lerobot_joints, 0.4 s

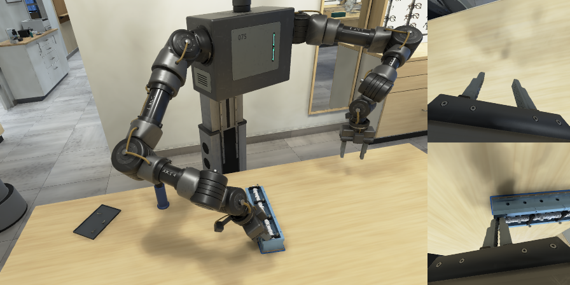R joints 32 46 -48 95 -62 -12 38, 474 -242 70, 14 51 -85, -97 26 0, 6. L joints 81 39 -115 118 -65 -20 118, 401 268 116, 0 0 -100, 73 68 0, 60. Torso joints 832. Base. Camera 904 -647 744, -75 43 -51, 53 84 -7
{"right_j1.pos": 32.5, "right_j2.pos": 46.0, "right_j3.pos": -48.3, "right_j4.pos": 94.8, "right_j5.pos": -62.0, "right_j6.pos": -12.5, "right_j7.pos": 37.9, "right_grip.pos": 5, "left_j1.pos": 81.4, "left_j2.pos": 39.5, "left_j3.pos": -115.0, "left_j4.pos": 117.6, "left_j5.pos": -65.3, "left_j6.pos": -19.7, "left_j7.pos": 118.4, "left_grip.pos": 55, "t1.pos": 832.1, "forward.pos": 0.0, "left.pos": 0.0, "turn_left.pos": 0.0}

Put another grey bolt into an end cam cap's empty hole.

{"right_j1.pos": 32.4, "right_j2.pos": 45.9, "right_j3.pos": -48.4, "right_j4.pos": 94.6, "right_j5.pos": -61.9, "right_j6.pos": -12.4, "right_j7.pos": 37.7, "right_grip.pos": 18, "left_j1.pos": 81.5, "left_j2.pos": 39.4, "left_j3.pos": -115.0, "left_j4.pos": 117.6, "left_j5.pos": -65.4, "left_j6.pos": -19.7, "left_j7.pos": 118.4, "left_grip.pos": 55, "t1.pos": 832.0, "forward.pos": 0.2, "left.pos": 0.0, "turn_left.pos": 0.0}
